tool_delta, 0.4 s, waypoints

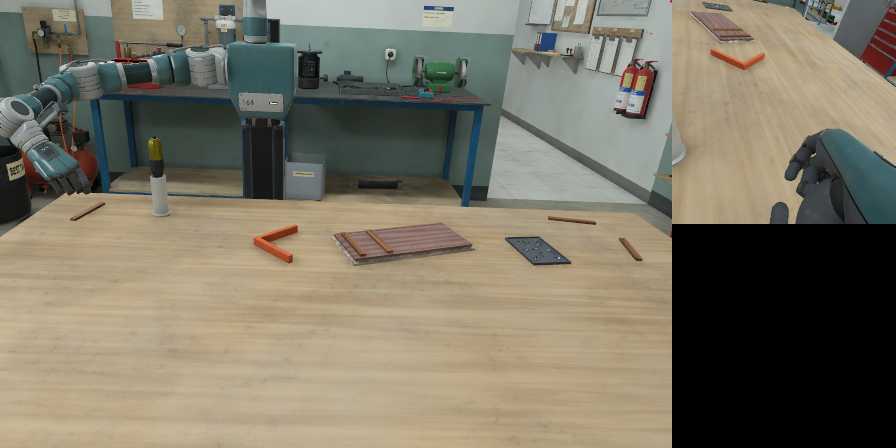R -594 427 1160, 23 93 28, 79 0 -62, 13, tips 17 27 106, 17 67 107, 6 43 74, -10 40 66, -22 39 59. Base. Camera 527, 2 38 92, 100 -4 0

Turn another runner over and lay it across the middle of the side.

R491403576522508450501t500500500i500499500m500500500r500500499l500500500 B500500500
